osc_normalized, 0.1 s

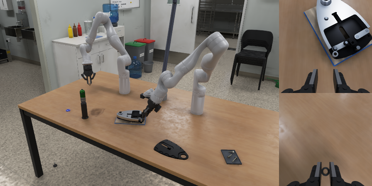R 196 -612 87, 38 42 -82, 74 -67 0, 13. L 446 122 101, -2 -47 -88, -100 2 1, 27. Camera 1561 783 844, -77 -49 -42, -54 84 0

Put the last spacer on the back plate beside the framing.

[0.026, 0.140, -0.001, -0.003, -0.001, 0.101, 0.74, 0.022, 0.037, 0.021, 0.110, 0.014, 0.127, 0.38]
